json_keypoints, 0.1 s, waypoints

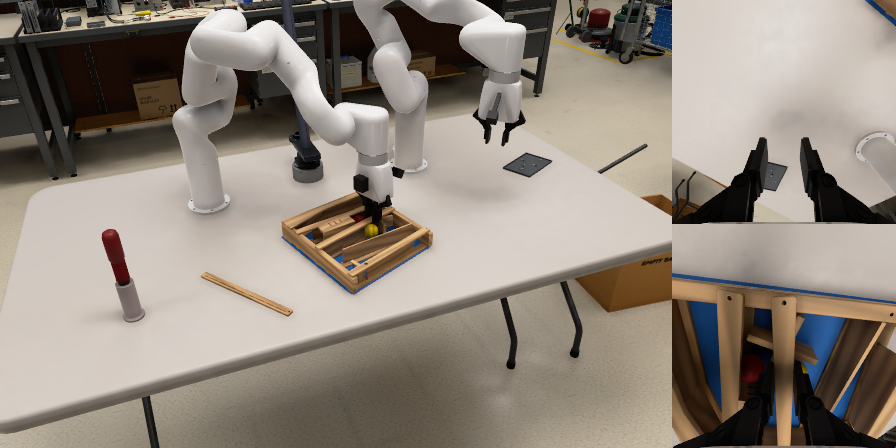R 398 65 72, 1 -1 -100, 92 40 1, 19. L 401 418 230, 0 0 -100, -71 -70 0, 35. Camera 1566 -414 833, -81 26 -53, 33 94 -4
{"right": {"points": [396.2, 66.2, 192.2, 379.7, 57.6, 72.1, 415.6, 73.0, 72.4]}, "left": {"points": [400.8, 418.9, 350.0, 381.1, 399.0, 230.0, 420.3, 437.8, 229.9]}}

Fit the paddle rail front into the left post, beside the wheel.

{"right": {"points": [396.8, 65.6, 189.3, 384.4, 59.6, 69.2, 411.0, 71.1, 69.3]}, "left": {"points": [400.9, 420.1, 350.2, 381.5, 398.5, 230.6, 420.8, 437.2, 229.9]}}
